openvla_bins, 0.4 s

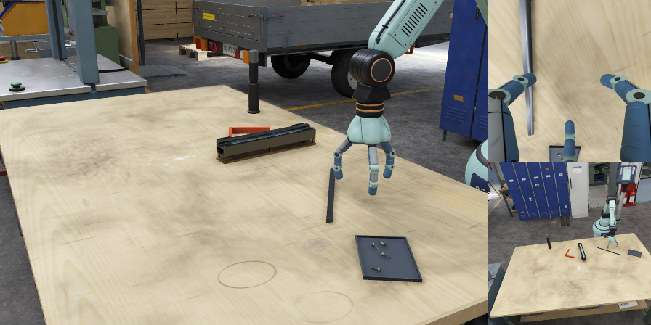R 278 36 1195, 3 94 33, 86 14 -49, 109, tips 0 -65 146, 53 30 146, -54 31 147. Base. Camera 489, -1 -94 -34

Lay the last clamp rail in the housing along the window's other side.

125 126 126 132 220 162 140 128 136 128 118 122 125 138 122 127 128 128 128
